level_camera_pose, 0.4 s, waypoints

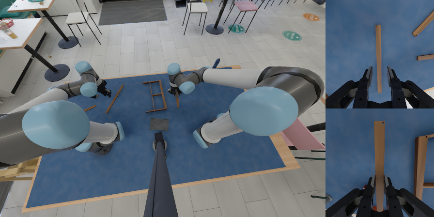R 114 744 486, 18 98 3, -98 19 -1, 18. L -441 722 465, -1 100 0, -95 -1 32, 34. Camera 843, 0 90 43, 100 0 0
R529686372518598503402519499018 L390680366499600500405499532034

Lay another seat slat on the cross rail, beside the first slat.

R498687374522597503404522484008
